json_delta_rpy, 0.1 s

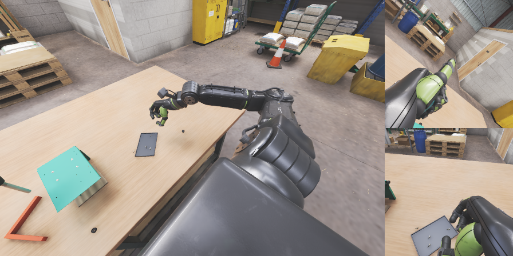R 465 -256 929, 8 55 -83, 99 -15 -1, 15, tips 17 26 106, 17 68 108, 7 44 74, -10 40 66, -21 39 60. L 568 128 1116, 40 -91 -12, -92 -40 2, 0, tips 65 -96 80, 23 -35 66, 5 -34 70, -11 -34 72, -28 -40 76. Base. Head -49 49. Camera 74 -59 1364, 43 -49 -76, -75 -66 0

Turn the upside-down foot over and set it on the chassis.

{"right": {"position": {"x": -2.4, "y": -16.0, "z": -1.7}, "rotation": {"roll": -3.8, "pitch": 0.6, "yaw": -1.6}}, "left": {"position": {"x": -0.1, "y": 20.4, "z": 1.2}, "rotation": {"roll": 0.0, "pitch": 0.1, "yaw": 0.9}}}
